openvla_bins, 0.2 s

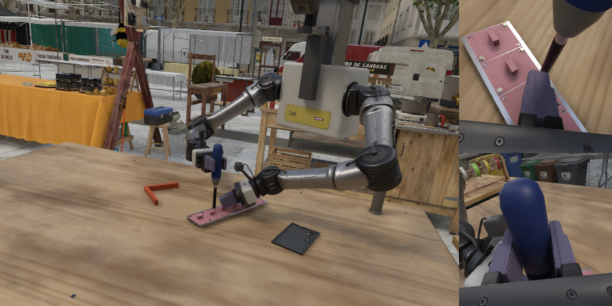R -37 36 1036, 49 26 -83, -87 8 -49, 31. L -17 161 1073, -91 41 5, -8 -28 96, 0. Base. Camera 501, 9 -96 -28

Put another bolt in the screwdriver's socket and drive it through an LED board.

130 128 129 128 128 128 0 128 128 128 128 128 128 0 128 128 128
